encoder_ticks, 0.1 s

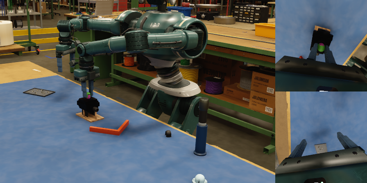R joints 85 74 -81 120 -89 94 -74, 374 -321 940, 0 0 -100, 87 49 0, 104. L joints 94 3 -104 87 -84 76 -3, 407 -63 870, -4 0 -100, -100 -7 4, 24. Torso joints 357. Base. Camera 1232 1306 1377, -60 -74 -30, -78 63 2
3017,2894,1121,3417,1033,3120,1212,104,3113,2081,866,3041,1094,2917,2015,24,357,0,0,2048

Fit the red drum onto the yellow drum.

3017,2894,1121,3417,1033,3120,1212,104,3120,2063,857,3034,1089,2930,2028,0,357,0,0,2048
